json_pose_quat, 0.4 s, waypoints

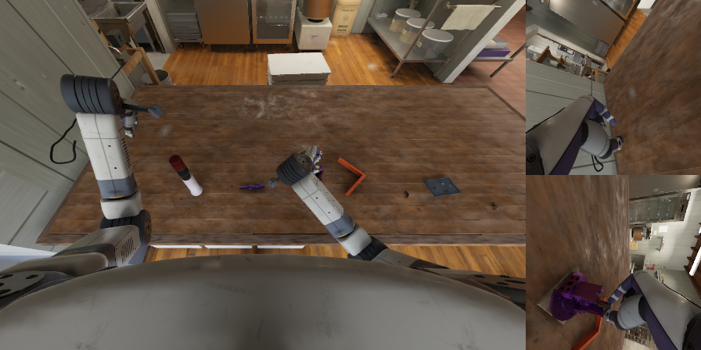R 499 -201 108, 6 -72 -69, 99 11 -3, 3, tips 16 32 125, 16 58 126, 6 44 71, -10 41 62, -22 39 57. L 530 409 267, -3 39 -92, -99 -17 -4, 12, tips 15 -28 124, 15 -66 125, 7 -44 74, -10 -40 66, -21 -39 60. Base. Head 0 58. Camera 119 0 657, 53 0 -85, 0 -100 0
{"right": {"position": [0.499, -0.201, 0.108], "rotation": [0.281, 0.608, 0.691, -0.272], "gripper": 0.003, "thumb": [0.016, 0.032, 0.125], "index": [0.016, 0.058, 0.126], "middle": [0.006, 0.044, 0.071], "ring": [-0.010, 0.041, 0.062], "little": [-0.022, 0.039, 0.057]}, "left": {"position": [0.530, 0.409, 0.267], "rotation": [0.141, -0.750, 0.630, 0.140], "gripper": 0.012, "thumb": [0.015, -0.028, 0.124], "index": [0.015, -0.066, 0.125], "middle": [0.007, -0.044, 0.074], "ring": [-0.010, -0.040, 0.066], "little": [-0.021, -0.039, 0.060]}, "base": [0.000, 0.000, 0.000], "head": [0.002, 1.013]}

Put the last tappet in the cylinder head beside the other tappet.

{"right": {"position": [0.498, -0.201, 0.104], "rotation": [0.296, 0.614, 0.684, -0.259], "gripper": 0.000, "thumb": [0.016, 0.036, 0.124], "index": [0.016, 0.053, 0.125], "middle": [0.006, 0.044, 0.070], "little": [-0.021, 0.039, 0.057]}, "left": {"position": [0.531, 0.408, 0.267], "rotation": [0.144, -0.751, 0.629, 0.141], "gripper": 0.011, "index": [0.016, -0.065, 0.125], "little": [-0.021, -0.039, 0.059]}, "head": [0.004, 1.013]}
